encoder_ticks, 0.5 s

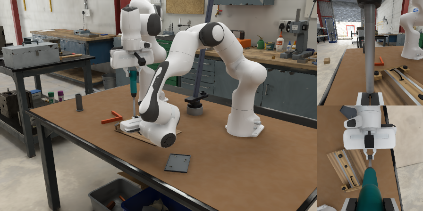R joints 44 20 -3 87 2 72 -35, 560 81 366, 1 2 -100, 97 -26 0, 34. L joints 25 41 -20 113 93 104 27, 562 88 149, -24 -97 1, -97 24 0, 2. Camera 1456 1134 686, -67 -67 -33, -70 71 -1
2546,2272,2013,3041,2068,2870,1655,34,2329,2517,1822,3335,3101,3232,2355,2

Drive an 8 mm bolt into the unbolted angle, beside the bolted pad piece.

2546,2273,2013,3040,2067,2870,1656,0,2328,2513,1823,3336,3101,3233,2357,0
